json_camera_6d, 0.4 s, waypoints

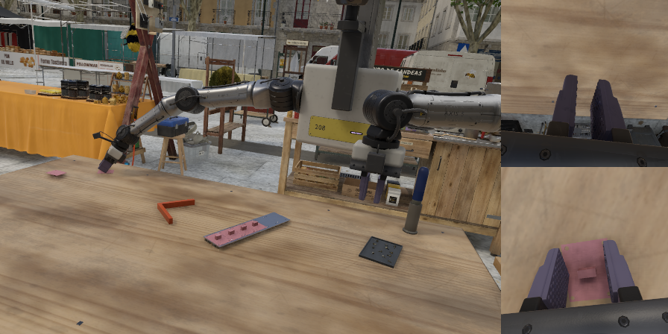R -630 -1 1519, -62 78 7, -27 -29 92, 38. L 247 55 727, -9 96 28, 91 19 -38, 18. Base. Camera 501, 9 -96 -28
{"right": {"position": [-0.630, -0.001, 1.519], "rotation": [-0.736, -0.551, -0.394, -0.271, -0.293, 0.917], "gripper": 0.038}, "left": {"position": [0.247, 0.055, 0.727], "rotation": [0.416, -0.220, 0.882, 0.905, 0.192, -0.379], "gripper": 0.018}, "base": [0.000, 0.000, 0.000]}

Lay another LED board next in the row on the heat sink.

{"right": {"position": [-0.630, -0.001, 1.519], "rotation": [-0.736, -0.550, -0.394, -0.272, -0.293, 0.917], "gripper": 0.000}, "left": {"position": [0.247, 0.055, 0.727], "rotation": [0.416, -0.220, 0.882, 0.905, 0.192, -0.379], "gripper": 0.018}, "base": [0.000, 0.000, 0.000]}
